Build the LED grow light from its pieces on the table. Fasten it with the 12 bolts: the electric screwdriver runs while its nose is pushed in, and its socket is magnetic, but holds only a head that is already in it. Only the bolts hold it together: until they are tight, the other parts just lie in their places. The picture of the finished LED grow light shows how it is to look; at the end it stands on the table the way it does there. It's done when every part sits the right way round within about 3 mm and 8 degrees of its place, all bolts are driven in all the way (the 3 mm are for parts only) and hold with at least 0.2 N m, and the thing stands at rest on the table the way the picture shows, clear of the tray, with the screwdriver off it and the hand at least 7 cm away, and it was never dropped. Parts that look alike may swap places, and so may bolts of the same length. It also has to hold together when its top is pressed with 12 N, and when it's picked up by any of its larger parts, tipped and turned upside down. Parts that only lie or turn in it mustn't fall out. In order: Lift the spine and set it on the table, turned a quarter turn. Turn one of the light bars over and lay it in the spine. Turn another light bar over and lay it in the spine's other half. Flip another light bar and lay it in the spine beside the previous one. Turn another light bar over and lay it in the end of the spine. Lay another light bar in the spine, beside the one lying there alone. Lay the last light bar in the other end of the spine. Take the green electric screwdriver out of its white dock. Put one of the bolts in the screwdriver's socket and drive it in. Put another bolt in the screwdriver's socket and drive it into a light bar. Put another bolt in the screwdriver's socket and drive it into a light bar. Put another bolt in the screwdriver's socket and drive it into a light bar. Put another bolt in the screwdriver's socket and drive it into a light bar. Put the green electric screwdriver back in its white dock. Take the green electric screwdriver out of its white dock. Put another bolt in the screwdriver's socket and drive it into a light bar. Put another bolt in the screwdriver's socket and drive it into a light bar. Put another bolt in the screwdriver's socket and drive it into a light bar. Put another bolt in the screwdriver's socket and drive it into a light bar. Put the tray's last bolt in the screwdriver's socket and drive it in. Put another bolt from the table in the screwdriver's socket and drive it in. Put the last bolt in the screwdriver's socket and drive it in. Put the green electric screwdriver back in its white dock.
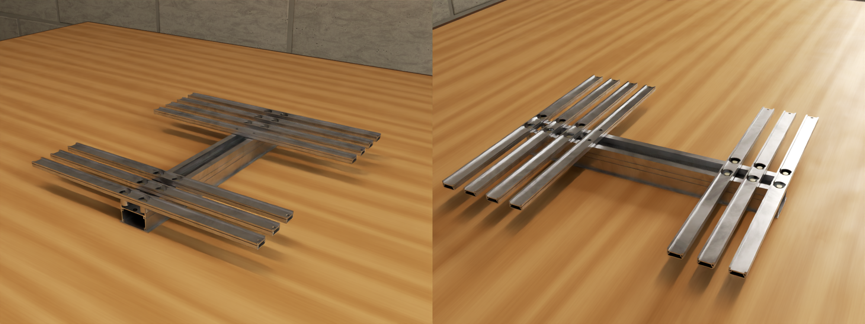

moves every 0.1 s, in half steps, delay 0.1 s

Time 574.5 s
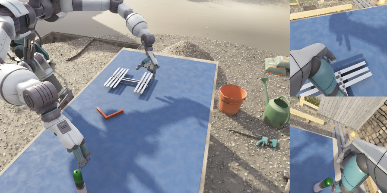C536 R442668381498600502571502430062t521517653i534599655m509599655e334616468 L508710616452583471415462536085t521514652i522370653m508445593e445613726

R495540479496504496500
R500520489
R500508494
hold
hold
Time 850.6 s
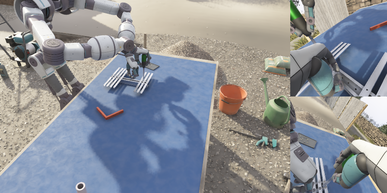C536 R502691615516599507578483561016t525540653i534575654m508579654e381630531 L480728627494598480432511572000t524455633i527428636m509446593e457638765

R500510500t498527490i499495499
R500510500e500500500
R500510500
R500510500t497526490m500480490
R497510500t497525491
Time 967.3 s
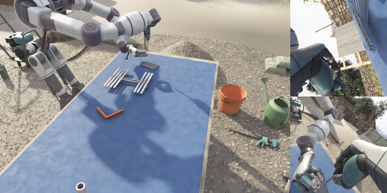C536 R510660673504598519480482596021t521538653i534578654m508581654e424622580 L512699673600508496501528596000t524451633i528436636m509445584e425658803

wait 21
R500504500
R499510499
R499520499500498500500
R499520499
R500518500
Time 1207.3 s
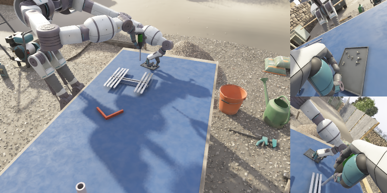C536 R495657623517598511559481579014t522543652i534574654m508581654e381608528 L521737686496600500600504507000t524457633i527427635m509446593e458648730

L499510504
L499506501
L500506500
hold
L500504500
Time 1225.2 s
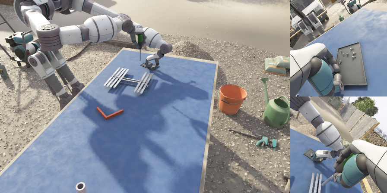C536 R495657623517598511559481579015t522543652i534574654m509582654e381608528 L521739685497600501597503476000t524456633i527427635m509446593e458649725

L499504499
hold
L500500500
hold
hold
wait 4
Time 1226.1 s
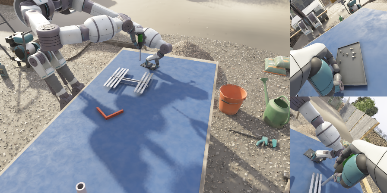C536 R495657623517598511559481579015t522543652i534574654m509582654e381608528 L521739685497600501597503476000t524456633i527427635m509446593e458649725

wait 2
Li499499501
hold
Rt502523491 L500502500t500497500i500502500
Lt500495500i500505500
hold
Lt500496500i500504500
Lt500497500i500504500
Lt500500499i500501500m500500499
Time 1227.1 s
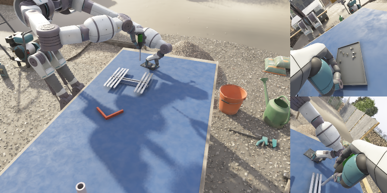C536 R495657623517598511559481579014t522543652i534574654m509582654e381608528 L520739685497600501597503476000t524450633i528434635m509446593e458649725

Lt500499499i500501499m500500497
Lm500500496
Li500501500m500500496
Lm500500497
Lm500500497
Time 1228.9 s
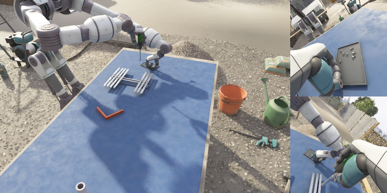C536 R495657623517598511559481579014t522543652i534574654m509582654e381608528 L521739685497600501597503476000t524450632i528434635m509446585e458649725

L500490500
L499488499
L499488499
hold
hold
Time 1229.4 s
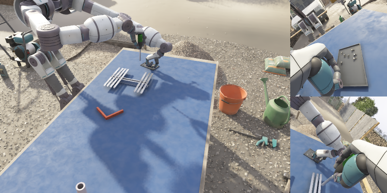C536 R495657623517598511559481579014t522543652i534574654m509582654e381608528 L520736685497600501597503476000t524450632i528434635m509446584e458648727

hold
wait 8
Li500503499
Lt500498499
hold
hold
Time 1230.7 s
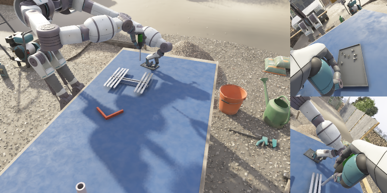C536 R495657623517598511559481579014t522543652i534574654m509582654e381608528 L520736685497600501597503476000t524450633i528435635m509446584e458648727

hold
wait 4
L500496500
L500492500
L501486501
L501476501500498500500
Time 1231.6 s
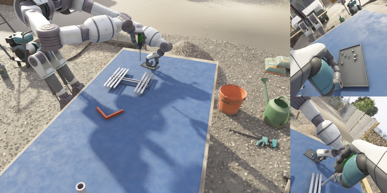C536 R495657623517598511559481579014t522543652i534574654m509582654e381608528 L520735685497600501597503476000t524450633i528435635m509446584e459648728

L500468500500492500500
L499464499499484501500
L496468499500472503500
L497474500501460501500
L497480497500448500500
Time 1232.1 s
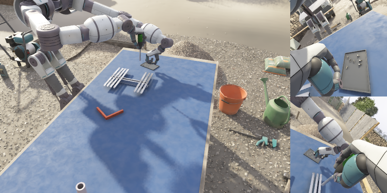C536 R495657623517598511559481579014t522543652i534574654m509582654e381608528 L520727685497600501600503495000t524450633i528435635m509446584e459646734

L498484496500442500500e494506555
L497486497500438500500
L496488496500436500500
L496488496499434499500
L496488496499434499500e476512580
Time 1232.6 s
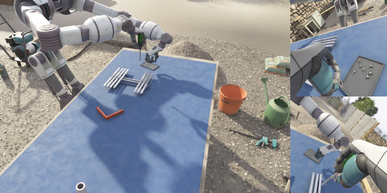C536 R495657623517598511559481579014t522543652i534574654m509582654e382608528 L519723683497600501586502552000t524450633i528435635m509446584e457649750

L494488497497434500500
L497486497497436500500
L497492497497436500500
L497490494499436499500e468510583
L496488496499434499500
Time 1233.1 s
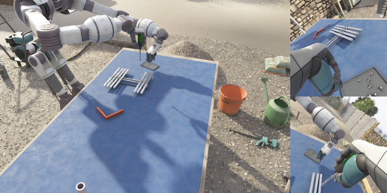C536 R495657623517598511559481579014t522543652i534574654m509582654e381608528 L519720682498600500545501589000t524450633i528435635m509446584e450652769

L494488497499434499500
L494488497499434499500
L496488496499436499500e469492567
L497490494499436499500
L497490494499436496500
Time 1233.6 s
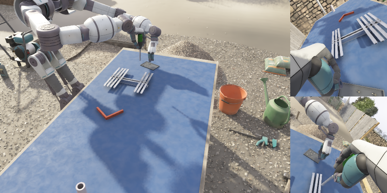C536 R495657623517598511559481579014t522543652i534574654m509582654e381608528 L518717681498600500489500599000t524450633i528435635m509446584e443651785

L494490494499436496500
L493488496500436497500
L494488494500436497500
R503496506500496500500 L496488493500436497500
R506496511500490500500 L494490492500440494500
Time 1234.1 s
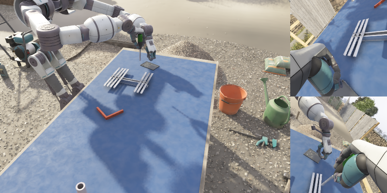C536 R495657623517598511558481579014t522543652i534574654m509582654e382608529 L517715680499600500442499582000t524450633i528435635m509446584e438649794

R509496522500484500500 L494488494503452489500
R513494532500476500500 L493486493505466477500
R518492542499468501500i498491497 L489484492509482467500
R522490549499464501500 L486484489512498459500t501497499
R522490555500462500500e562514554 L484484490515512450500e482512513
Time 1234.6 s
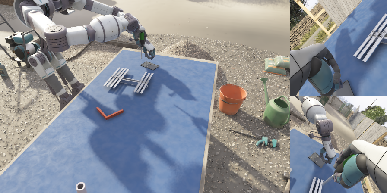C536 R499656632514598514539482590014t522543652i534574654m509582654e392612536 L516711678519598506425511565000t524450633i528435635m509446584e435653796

R522490555500460500500 L484484490517522444500
R521490553500460500500 L483484492520526442500
R522490555499460501500 L481488490520526442500
R522490555499460501500e567500575 L483488492520526442500
R522490558499460501500 L486488492520526442500
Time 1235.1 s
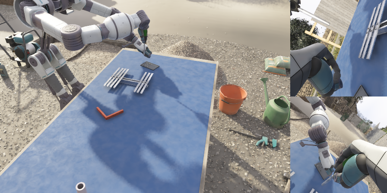C536 R505654647507598519501481598014t522543652i534574654m509582654e408615553 L514705676568573511453531583000t524450633i528435635m509446584e428658800

R521494562497464500500 L487488493520526442500e468524516
R520498569499472499500 L487490493519526443500
R517500575499480499500e548496574 L487490496519526443500
R513508576499486501500m500485494 L487494496517524447500
R509514572 L493494496515520453500t501496498i501503498m500499498e475522509
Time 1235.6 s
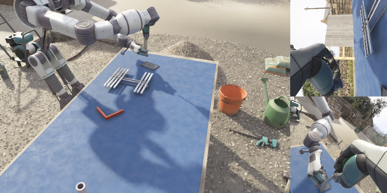C536 R509655665503598519481482597015t522543652i534574654m509582654e421615572 L512700674595533502487532594000t524450633i528435635m509446584e420664804

R507520559 L496494496512516464500i501504498m500499497
R504522540e510506524 L496498496509510476500t501495498m500499497
R502516521501500499500m499486494 L499498499505506486500m500500497
R500508508 Lt500496498m500500498
R500506503 L499502499500502497500t500497499i500503499m500500501
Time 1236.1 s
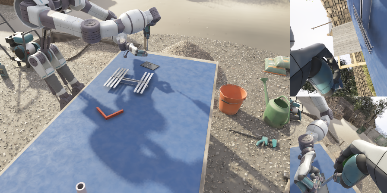C536 R510659673503598519481482596014t522543652i534574654m509582654e424617579 L512699674598518497498528596000t524450633i528435635m509445580e417666805

R500502500m500485494 L499500499m500500502
Lm500500502
Lt501495498i501504498
Li501505497m500500499
Lm500500498
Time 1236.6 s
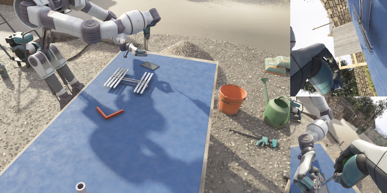C536 R510659673503598519481482596015t523543652i534574654m509582654e424618579 L511699673598517496499528596000t524449633i528435636m509445581e417666805

Lt501496498i501504498
Rm499486494 Lm500500501
Lm500500503
Ri498492497
Rm500485494
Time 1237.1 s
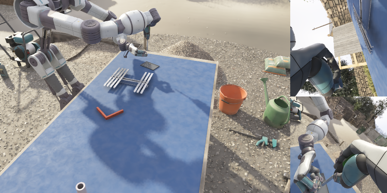C536 R510659673503598519481482596014t523543652i534574654m509582654e424618578 L511699673598517496499528596000t524449633i528435635m509445583e417666805

Lm500501501
Ri498491497
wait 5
R500494497 Lm500500502
R501488493 Lm500500503
R501480482500502500500 Lm500500503
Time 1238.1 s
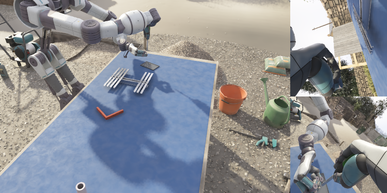C536 R510659672503598519481482596015t523543652i534574654m509582654e424617578 L511699673598517496499528596000t524449633i528435635m509446585e417666805

R499474469500504500500 Lm500500503
R496470455500510500500e482482458 L500500503500498503500
R493470444500518500500 L500502506499496507500
R486478434500526500500 L502504513496494513500t500499499i500501499m500500502
R477492428500534500500e444494411 L503506523492488520500t500501500i500499500m500500503
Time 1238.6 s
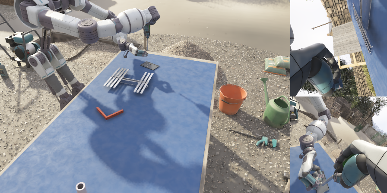C536 R509653661505598518493482598015t523543652i534574654m509582654e418614567 L512700675598522498495529596000t524449633i528435635m509446589e417665805

R473502427500538500500 L506510537486484531500t500504500i499496500m500500503
R470506427501540499500e430492408 L508514547484478540500t500505500i499495500
R472508428501540499500 L511516555483476547500t500505500i499495500
R470508427503540500500 L512518556481474548500t500504500i499496500m500500501
R470510427501540501500e425484425 L515520559481474551500t500502500
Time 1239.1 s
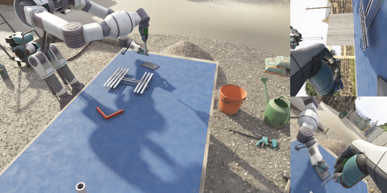C536 R502655642511598515527482595015t523543652i534574654m509582654e401613544 L514705687584554509467536588000t524455633i527429635m509446592e418658810

R470510427500540500500 L514520558481474551500
R473506433500538500500 L517516560481474551500
R475508443500534500500 L515522562480474553500
R481504454500526500500i498492498e453480463 L517520563480472553500e510452518
R485502466500520500500 L517520563480474553500
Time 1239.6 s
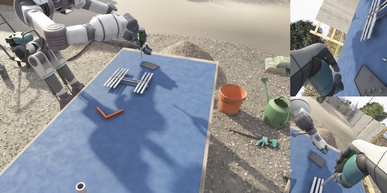C536 R496657626515598511555482582015t523543652i534574654m509582654e385608531 L516712702549586512435527571000t524456633i527428635m509446592e420648814

R491502480500512500500 L517524563481474551500
R497500492 L517524560481474548500
Rt501522492m499486494 L514522555483476544500
L514518549485480538500
L509514537488486530500
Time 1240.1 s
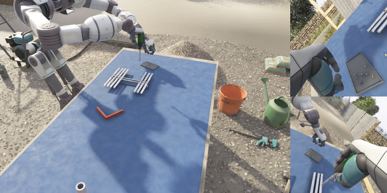C536 R495657623516598510559482579015t523543652i534574654m509582654e382607529 L518718715513599505416508553000t524456633i527428635m509446592e421640817

Rt501521492 L506508523492492520500
Ri498493497 L502504510496496510500
L500500503499498504500
hold
Rt501523492i498492498
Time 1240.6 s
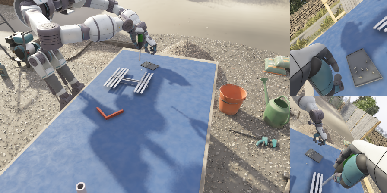C536 R495657623516598510559482579015t523543652i534575654m509582654e382607529 L518719719500600500412500548000t524456633i527428635m509446592e421639817

Rt501524491i498491498m500485494
Ri498491497
Rt501523491
Rt501522492i498492497m500486494
hold
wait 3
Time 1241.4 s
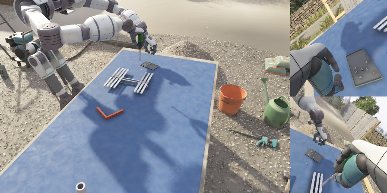C536 R495657623516598510559482579015t522543652i533574654m509582654e382607529 L518719719500600500412500548000t524456633i527428635m509446592e421639817

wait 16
Rt500522492
hold
hold
Rt501522492
hold
hold
hold
hold
hold
hold
hold
Ri499493498
hold
hold
hold
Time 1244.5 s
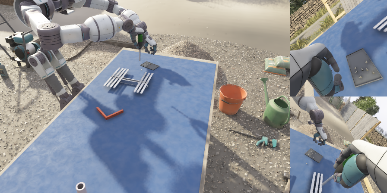C536 R495657623516598510559482579015t522543652i534574654m509582654e382607529 L518719719500600500412500548000t524456633i527428635m509446592e421639817

hold
Rt501521492
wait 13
L500502500t500502500i500498500
Rt502521492 L500506494500498500500i500497500
L498510484500496500500
L494520469500492497500e511516483
L491530455500490497500
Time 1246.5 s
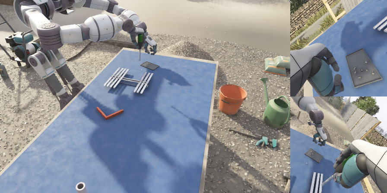C536 R495657623516598510559482579015t523543652i534574654m509582654e382606529 L518721716500600500411500546002t524458633i527425635m509446592e423641815

L489540439500488497500
L490544429499486496500
L490542435499486496500
L490534446498488496500
L494522463500492497500
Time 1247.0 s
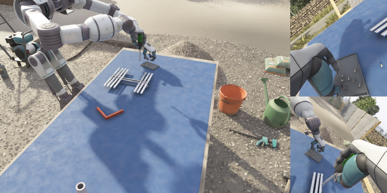C536 R495658623516598510559482579015t523543652i534574654m509582654e382606529 L516731701503600499406503535002t524458633i527425635m509446592e426653805

Rt501521492 L497514477
L498506490
hold
hold
hold
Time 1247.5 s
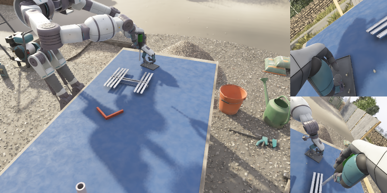C536 R495657623516598510559482579015t523543652i534574654m509582654e382606529 L515733698503600499406503534002t524458633i527425635m509446592e427655803

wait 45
L500500500500498500500
L500502497
L498504493500498500500
L497504492500496500500
L496504490
L496506490500496500500
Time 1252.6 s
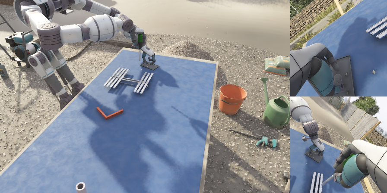C536 R495657623516598510559482579015t523543652i534574654m509582654e382606529 L515734697503600499405503532002t524458633i527425635m509446592e427657802

L496506490e506504494
L496506490500496500500
L496506490500496500500
L496506490500496500500
L497508492500496500500
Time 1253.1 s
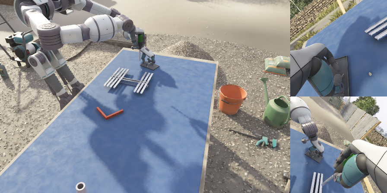C536 R495657623516598510559482579015t523543652i534574654m509582654e382607529 L514736694503600499404503528002t524458633i527425635m509446592e428659800

L496508493
L497510494
L499510499
L500508500
L500504500
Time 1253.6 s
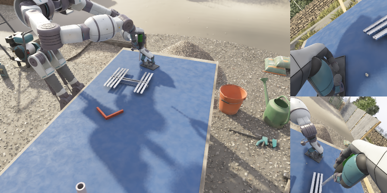C536 R495657623516598510559482579015t523543652i534574654m509582654e382607529 L514738693503600499404503527002t524458633i527425635m509446592e428660799

L500504500
hold
L499504501
hold
L499504501
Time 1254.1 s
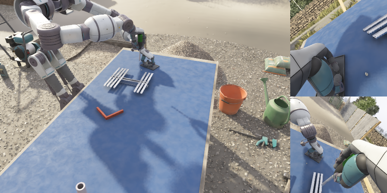C536 R495657623516598510559482579015t523543652i534574654m509582654e382607529 L513739693503600499404503527002t524458633i527425635m509446592e427661799

L500504500
hold
L499504499
L500506500
L500500500t500501500
Li499500501
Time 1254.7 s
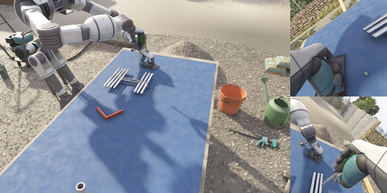C536 R495657623516598510559482579015t523543652i534574654m509582654e382607529 L513739693503600499404503527002t524458633i527425635m509446592e427661798

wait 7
Li499499500
L500502500
L500504500t500498500i500502500
Lt500495500i500504500
hold
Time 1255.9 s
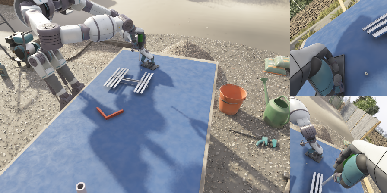C536 R495657623516598510559482579015t523543652i534574654m509582654e382607529 L514739693503600499404503527000t524455633i527428635m509446592e427661798

Lt500496500i500504500
Ri498492497 Lt500497501i500504501
Li500504501
Rt500521492 Lt500497500i500504501
Lt500500499i500501500
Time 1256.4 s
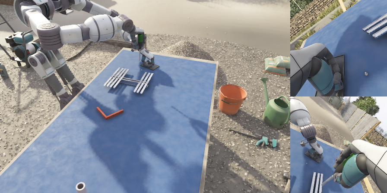C536 R495657623516598510559482579015t523543652i534574654m509582654e382607529 L514739693503600499404503527000t524452634i528434635m509446592e427661798

Rt501522492 Lt500498499i500501500m500500498
Li500501499m500500497
Li500501500m500500496
Lm500500496
hold
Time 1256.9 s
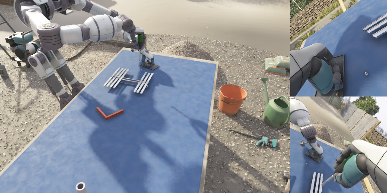C536 R495657623516598510559482579015t522543652i534574654m509582654e382607529 L514739693503600499404503527000t524451633i528434635m509446587e427661798

hold
Lm500500499
hold
Lt500498499i500502499
Lm500500499
Lm500500498
L497500500t501498499
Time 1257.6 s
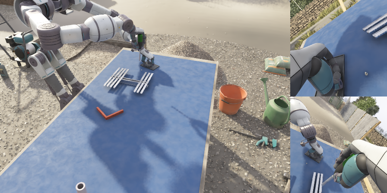C536 R495657623516598510559482579015t522543652i534574654m509582654e382607529 L514739693503600499404503527000t524450633i528434635m509446585e427661798

L497498500
L499496501
L500494500
L500492500
Rm499486495 L500490500
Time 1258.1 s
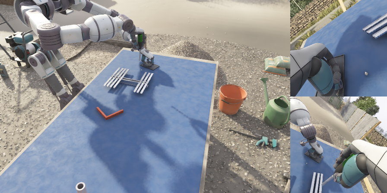C536 R495657623516598510559482579015t522543652i534574654m509582654e382607529 L513738693503600499404503527000t524450633i528434635m509446584e427661799

L500488500
L500488500
Rm499486494 L500492500
hold
hold
